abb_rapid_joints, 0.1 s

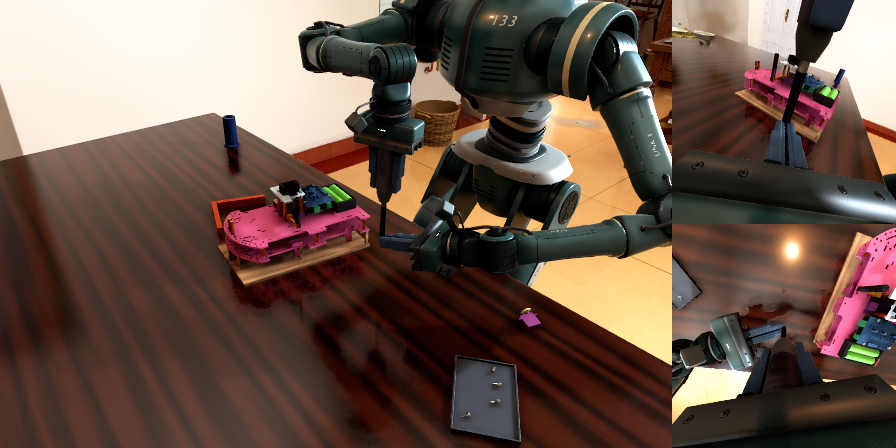R joints 86 -1 -82 80 -96 97 60, 433 83 216, 1 0 -100, 35 -94 0, 31. L joints 10 45 -35 103 -63 35 -81, 432 94 97, 34 -91 -22, -94 -35 0, 2. Torso joints 392. Base. Camera 1024 696 634, -53 -68 -51, -79 62 0
T_ROB_R: MoveAbsJ [86.2,-0.6,-82.2,79.7,-95.5,97.0,59.5], vmax, fine, tool0;
T_ROB_R: g_MoveTo 31.4;
T_ROB_L: MoveAbsJ [10.2,44.9,-35.3,103.1,-62.6,35.4,-80.7], vmax, fine, tool0;
T_ROB_L: g_MoveTo 1.8;
Set_torso [391.7];
Set_base [0.0,0.0,0.0];

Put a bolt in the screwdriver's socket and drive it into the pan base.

T_ROB_R: MoveAbsJ [85.8,-0.4,-82.4,80.0,-95.7,96.5,59.7], vmax, fine, tool0;
T_ROB_R: g_MoveTo 0.2;
T_ROB_L: MoveAbsJ [10.0,44.7,-34.9,103.3,-62.2,35.5,-81.1], vmax, fine, tool0;
T_ROB_L: g_MoveTo 0.0;
